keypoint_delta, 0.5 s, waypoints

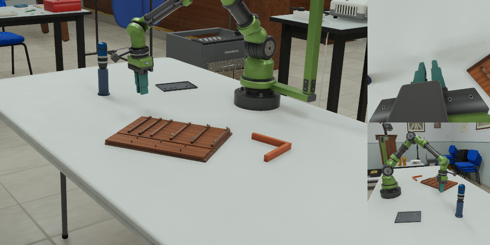R -137 528 1838, 7 100 4, 56 0 -83, 15. Camera 598, 1 33 94, 100 -2 0

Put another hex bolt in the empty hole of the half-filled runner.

R491504556543495506521495496
